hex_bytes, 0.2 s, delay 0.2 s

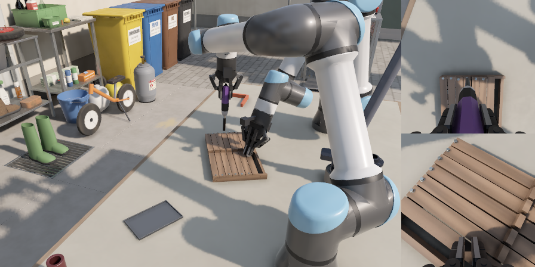R 169 641 1080, -35 90 -27, -61 0 79, 9. L 90 490 1260, -1 100 2, 100 1 7, 28. Camera 1454, -1 47 88, 100 2 0

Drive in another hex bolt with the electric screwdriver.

800800800800800800E367FE87580C800800800C90
